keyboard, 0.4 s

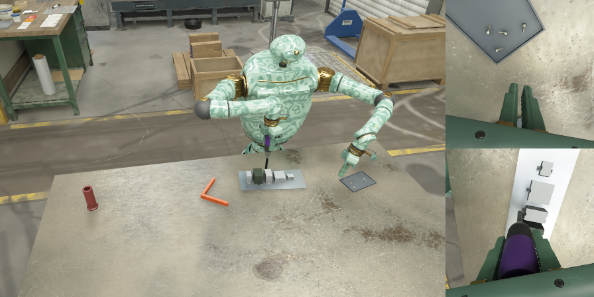R 220 910 1257, -1 100 0, 47 0 -88, 37. L 561 1019 1193, -30 95 -7, -36 -18 -91, 7. Base. Camera 1090, 1 59 80, 100 -1 0

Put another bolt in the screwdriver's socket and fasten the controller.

R> f1 x16 L> d65 f21 w17 i2 e8 l14
